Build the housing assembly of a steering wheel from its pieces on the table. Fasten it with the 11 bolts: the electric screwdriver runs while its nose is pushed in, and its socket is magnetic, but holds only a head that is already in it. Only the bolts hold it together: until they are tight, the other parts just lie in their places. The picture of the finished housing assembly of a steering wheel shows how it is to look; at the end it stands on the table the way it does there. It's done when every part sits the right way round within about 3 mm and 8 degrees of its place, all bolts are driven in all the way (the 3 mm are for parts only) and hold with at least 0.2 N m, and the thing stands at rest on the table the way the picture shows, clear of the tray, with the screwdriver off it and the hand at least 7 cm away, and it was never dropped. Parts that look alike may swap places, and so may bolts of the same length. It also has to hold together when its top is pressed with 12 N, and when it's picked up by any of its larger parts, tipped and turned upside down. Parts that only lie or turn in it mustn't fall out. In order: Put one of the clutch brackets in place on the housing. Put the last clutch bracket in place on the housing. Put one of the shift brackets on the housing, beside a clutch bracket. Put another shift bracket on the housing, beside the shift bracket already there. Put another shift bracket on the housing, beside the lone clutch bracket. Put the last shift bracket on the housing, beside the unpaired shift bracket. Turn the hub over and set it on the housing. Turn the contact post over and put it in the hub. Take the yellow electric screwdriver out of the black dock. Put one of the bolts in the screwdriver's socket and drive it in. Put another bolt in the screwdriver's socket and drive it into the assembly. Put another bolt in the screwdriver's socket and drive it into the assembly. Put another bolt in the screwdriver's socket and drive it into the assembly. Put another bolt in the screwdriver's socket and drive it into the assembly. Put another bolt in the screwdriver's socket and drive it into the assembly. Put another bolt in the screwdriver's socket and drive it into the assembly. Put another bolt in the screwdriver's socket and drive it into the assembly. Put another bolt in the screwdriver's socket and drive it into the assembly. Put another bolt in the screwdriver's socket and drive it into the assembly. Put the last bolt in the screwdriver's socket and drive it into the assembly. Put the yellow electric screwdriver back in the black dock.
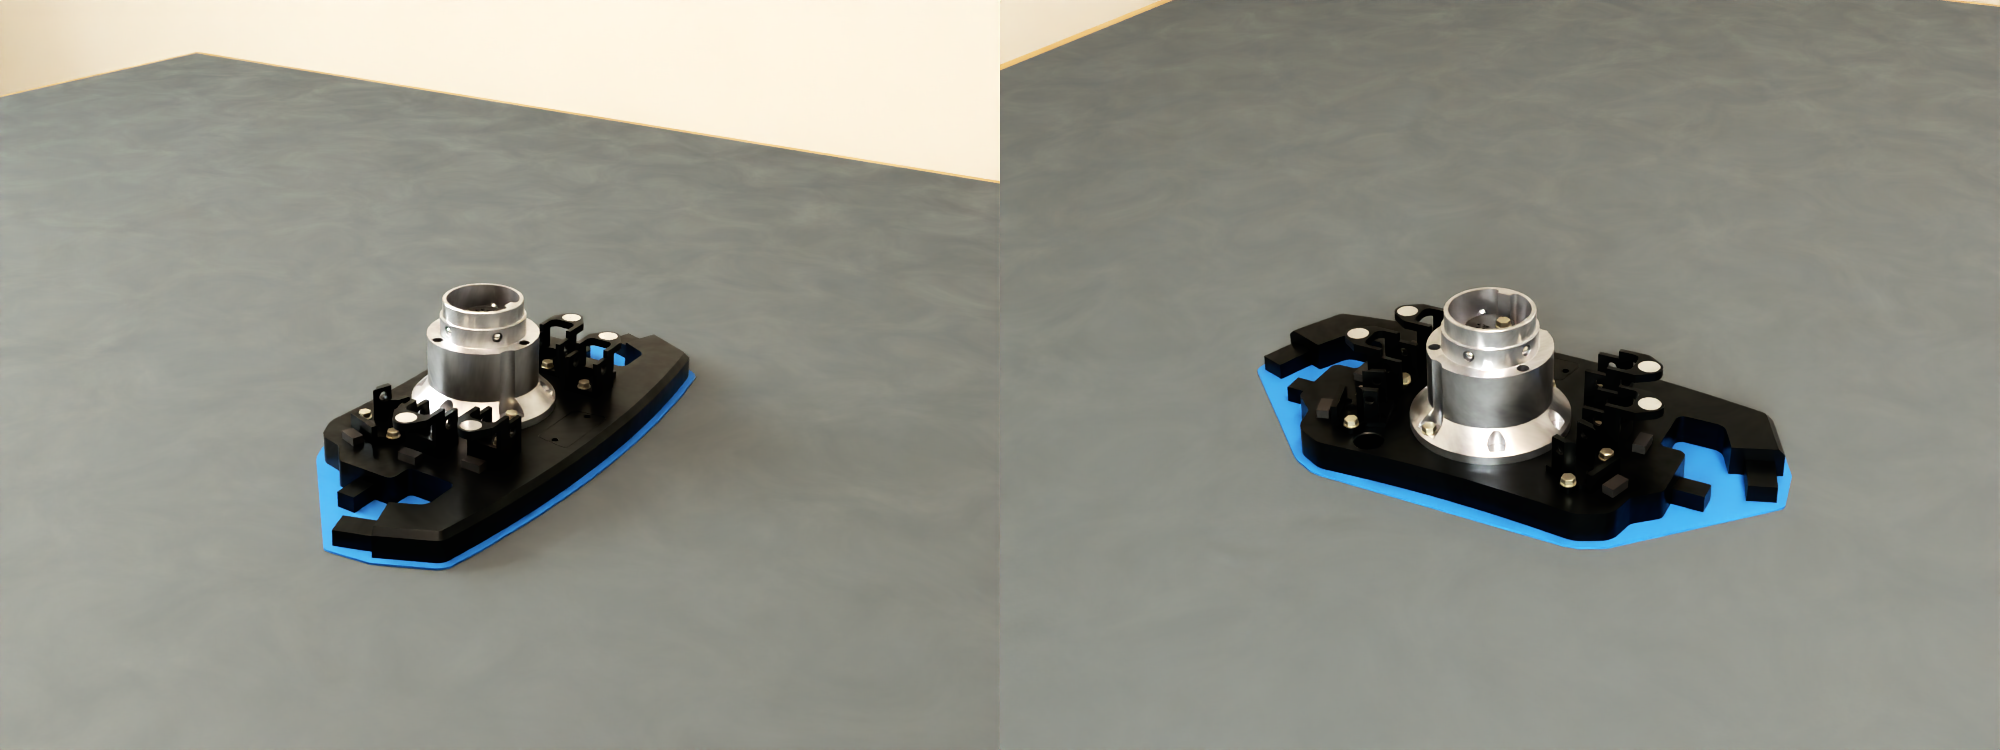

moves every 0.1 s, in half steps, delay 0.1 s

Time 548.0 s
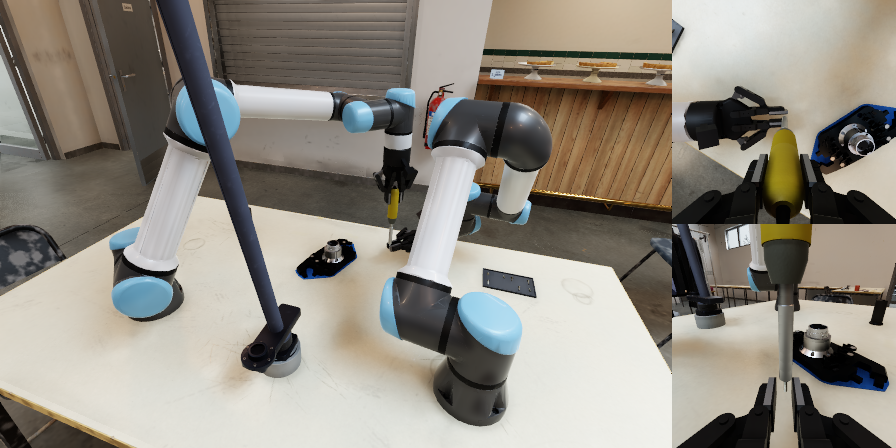C528 R546652494406515469469500595014 L543610493502600500405502470029

R528494508498500499500 L492466501499496502500
R539496507492502491500 L477452502500490500500
R546498502483504480500 L456446502500484500500
R551496496475508471500 L429448502500478500500
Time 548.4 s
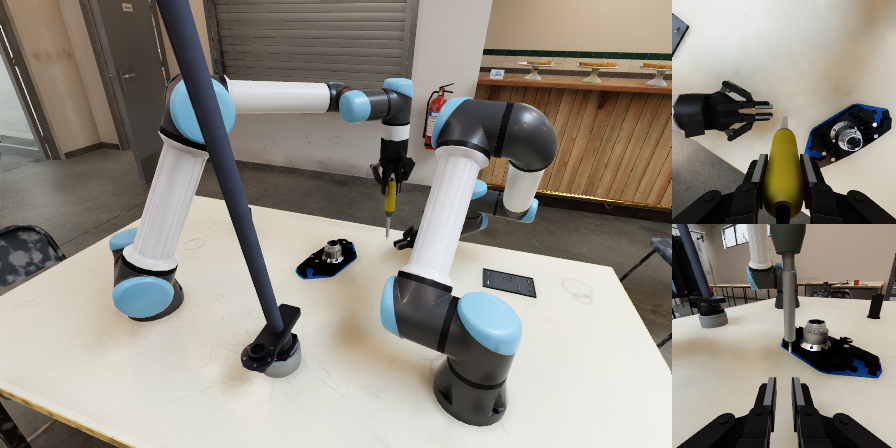C528 R554651495407520469471509595014 L538601494502600500407502464029

R556496490472510465500 L408460503499476502500
R560496486470512461500 L398474502500474500500
R558498482473514461500 L398490502502474501500
R560496480473516461500 L395504502500474503500
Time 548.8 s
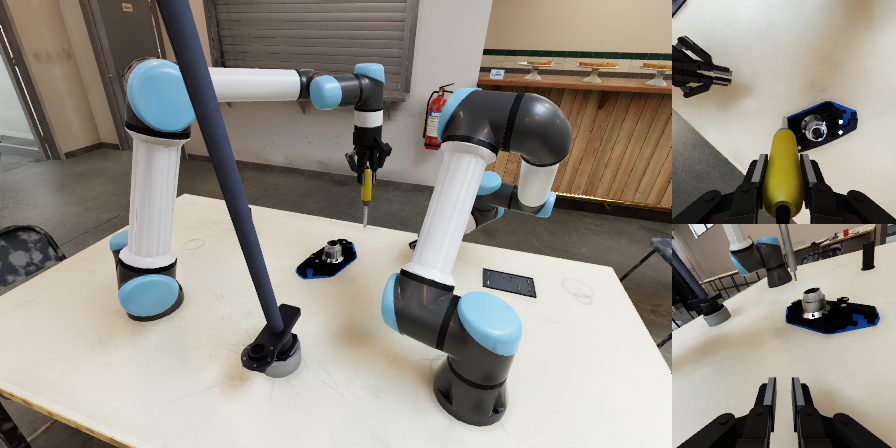C528 R566650492412538472486536592014 L517595494503600501416503446029

R560494480473518461500 L395514499499474502500
R558494479473520461500 L398528499500474500500
R558496476475522462495 L403540499502474501500
R559498477476524463500 L416558502500474503500
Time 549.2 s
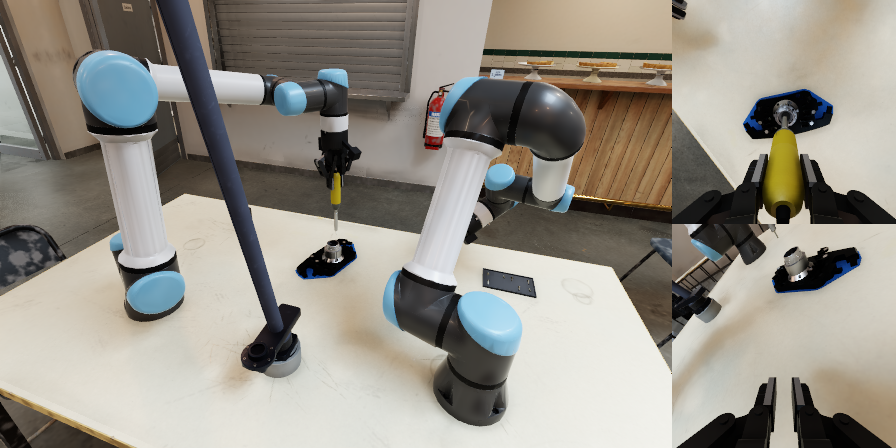C528 R580650487421556475512554583014 L494601494503600501428503431029

R558498476476526463500 L431570504500476503500
R556500475477526462500 L457568500500484503500
R553502475479526463500 L484556500502492501500
R556500475480530465500 L497540500
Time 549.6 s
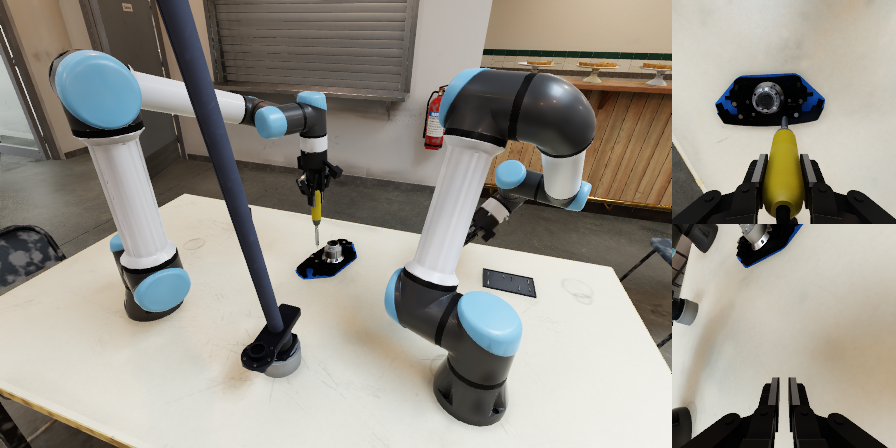C528 R592650482434572479543560567008 L484616494502600501437502422029

R558498473483532464500 L500524500
R559500472483532464500 L501508498
R558502473485534466500 L501502498
R558502473488536465500
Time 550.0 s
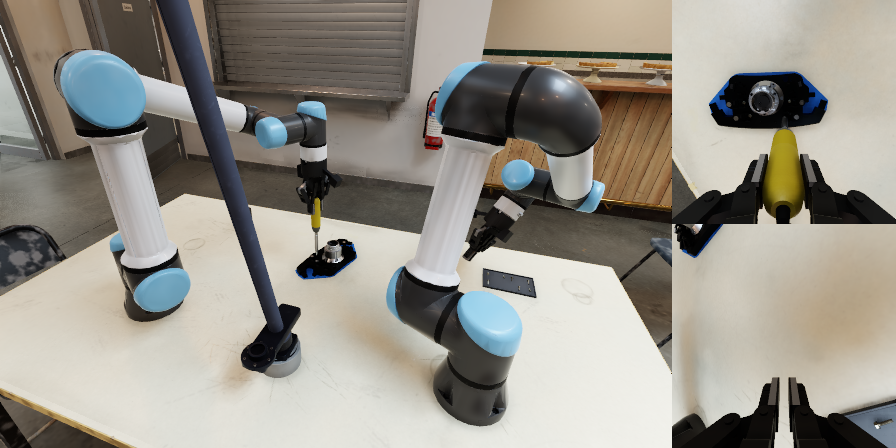C528 R605650476449584484572553545008 L484619494501600501437502422029

R556502472489536467500
R556502472491536468500
R558504473493538468500
R555508473495538469500
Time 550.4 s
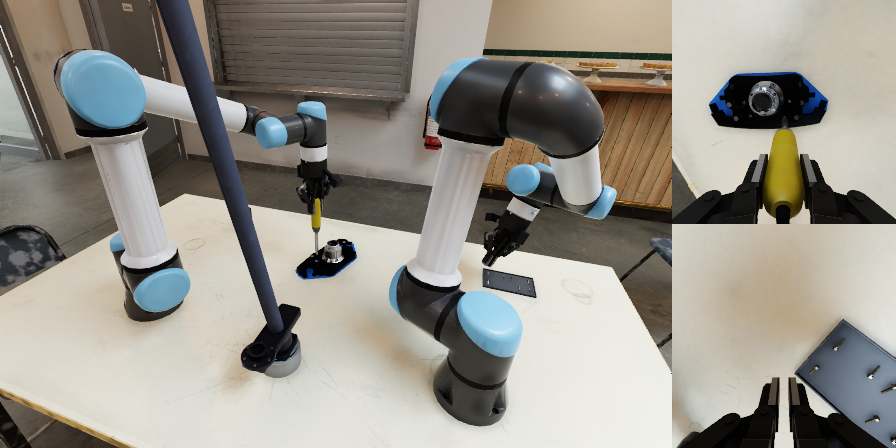C528 R618650470466594490592535517008 L484619494502600501437502422029

R552510473495538469500
R555514473498540469500
R553516475501540469500
R551522475504540471500
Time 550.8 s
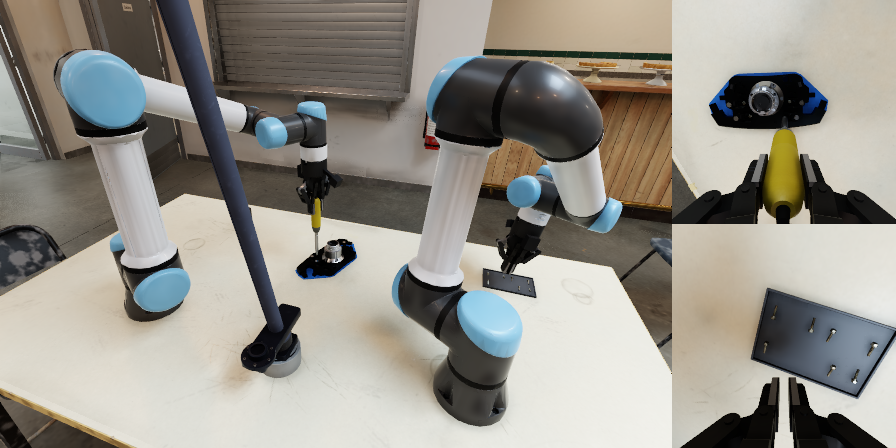C528 R630653464485599496598514487008 L484619494502600501437502422029

R547526477504538474500
R533532483504528480500
R518534492502518486500
R507530498501508493500
